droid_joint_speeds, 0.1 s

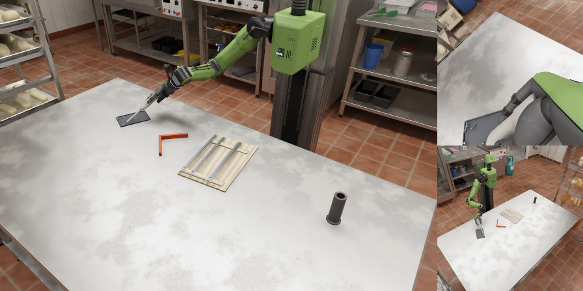R joints 6 42 106 -91 162, 509 -498 77, 82 -27 -50, -52 -71 -48, 21, tips 17 18 124, 25 52 125, 8 55 126, -10 43 56. Torso joints 612. Base. Camera 1399 643 845, -63 -50 -59, -62 78 0

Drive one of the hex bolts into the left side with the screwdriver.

[0.11, -0.08, -0.17, 0.01, -0.06, 0.94, 0.000, 0.000, 0.000, 0.000, 0.000, 0.000, 0.000, 0.000, 0.000, 0.000, 0.000, 0.000, 0.000, 0.000, 0.000, 0.00]
